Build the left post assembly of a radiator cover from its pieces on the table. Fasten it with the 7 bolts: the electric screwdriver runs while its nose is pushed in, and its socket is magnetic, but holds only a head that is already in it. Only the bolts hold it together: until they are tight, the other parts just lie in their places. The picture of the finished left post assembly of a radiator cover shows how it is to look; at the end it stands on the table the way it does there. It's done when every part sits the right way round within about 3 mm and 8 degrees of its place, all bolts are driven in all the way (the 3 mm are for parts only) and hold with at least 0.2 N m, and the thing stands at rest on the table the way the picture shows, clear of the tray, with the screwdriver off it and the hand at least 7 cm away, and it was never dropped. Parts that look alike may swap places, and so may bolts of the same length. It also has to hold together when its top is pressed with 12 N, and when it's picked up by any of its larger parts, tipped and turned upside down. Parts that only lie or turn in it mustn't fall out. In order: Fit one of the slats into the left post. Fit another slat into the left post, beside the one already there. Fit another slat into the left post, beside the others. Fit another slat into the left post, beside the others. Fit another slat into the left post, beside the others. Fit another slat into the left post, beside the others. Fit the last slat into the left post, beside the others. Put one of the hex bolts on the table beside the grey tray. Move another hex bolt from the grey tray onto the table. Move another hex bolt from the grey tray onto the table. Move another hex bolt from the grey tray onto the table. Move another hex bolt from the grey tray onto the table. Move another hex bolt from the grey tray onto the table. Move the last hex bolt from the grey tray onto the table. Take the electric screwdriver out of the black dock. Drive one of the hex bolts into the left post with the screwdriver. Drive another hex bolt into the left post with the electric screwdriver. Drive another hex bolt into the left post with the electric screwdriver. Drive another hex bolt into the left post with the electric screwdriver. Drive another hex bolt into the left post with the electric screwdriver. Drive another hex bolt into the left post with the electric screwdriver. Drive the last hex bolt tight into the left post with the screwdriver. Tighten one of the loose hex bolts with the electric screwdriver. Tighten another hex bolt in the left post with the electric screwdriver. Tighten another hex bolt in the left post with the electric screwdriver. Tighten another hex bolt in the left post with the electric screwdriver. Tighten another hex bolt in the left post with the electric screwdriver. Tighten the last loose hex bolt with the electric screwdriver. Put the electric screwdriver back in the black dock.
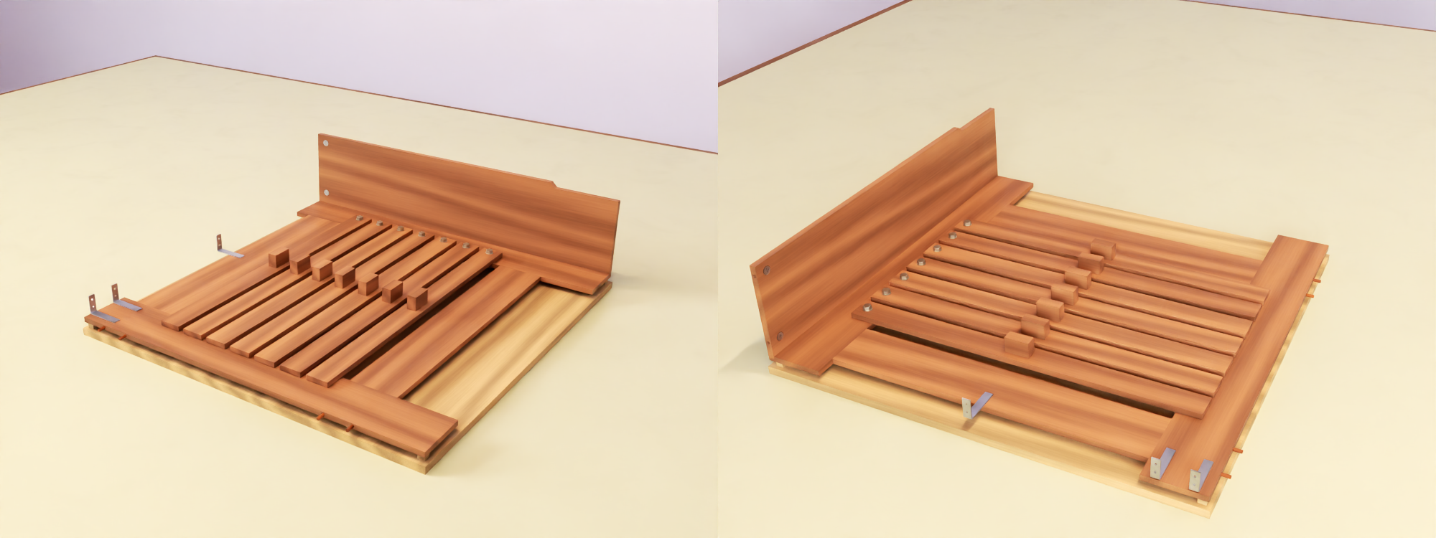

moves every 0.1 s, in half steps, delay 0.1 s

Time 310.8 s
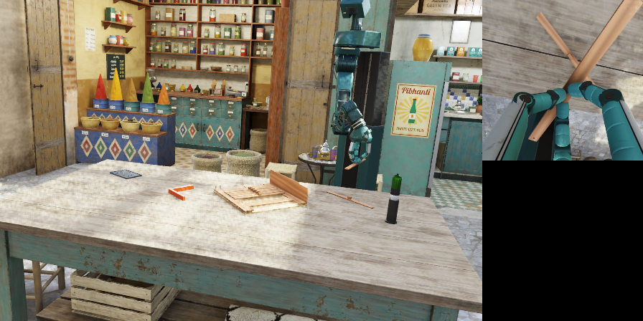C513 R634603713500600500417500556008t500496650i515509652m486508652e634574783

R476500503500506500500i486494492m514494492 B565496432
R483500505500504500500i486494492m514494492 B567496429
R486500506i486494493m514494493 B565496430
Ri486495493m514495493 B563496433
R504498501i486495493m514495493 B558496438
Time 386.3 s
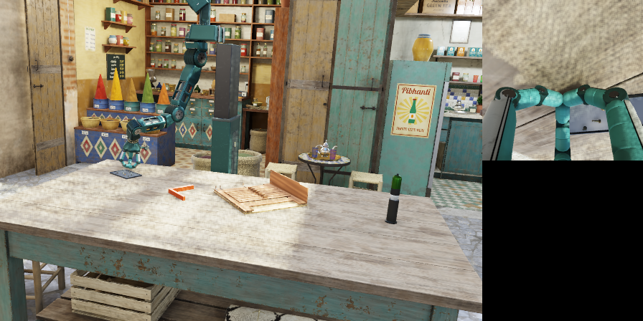C513 R355647795488599489521491403000t500491637i507504637m494503634e410574830

Rm507495495
Rm507495495
Rm507495496
Rm507495496
Rm507495496
R500502500i486491485m507495496
R500506500m507495496
R500508502m507495496
R500508502m507495496
R500508502m507495496
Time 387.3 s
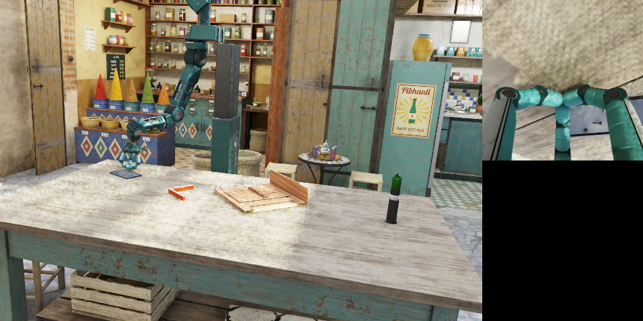C513 R355649795488599489521491403000t500491637i507504637m494503634e410574830

R500504500500500502500m507495496
R500502500t500504497i491495492m504497498
Rt500501500i499499500m501500500
Rt500499500i501500500m499500500
Rt500498500i502501500m498501500
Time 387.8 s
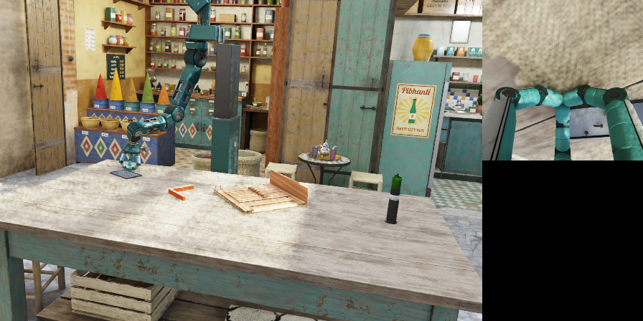C513 R355649795487598489521492403000t500491637i508504638m494503635e410574830

Rt500497500i502501500m498501500
Rt500497500i504502500m497502501
Rm497502501
Ri502501499m497502501
Rm498501501
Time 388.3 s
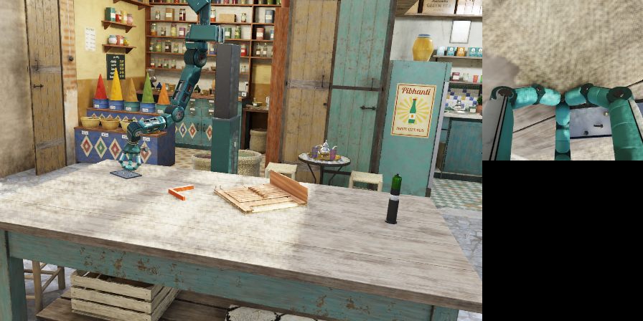C513 R355649795487598489521492403008t500487637i511507637m490506636e410574830

R500496500
R500492500
R500486500
R500474498
R498454498
R498450498
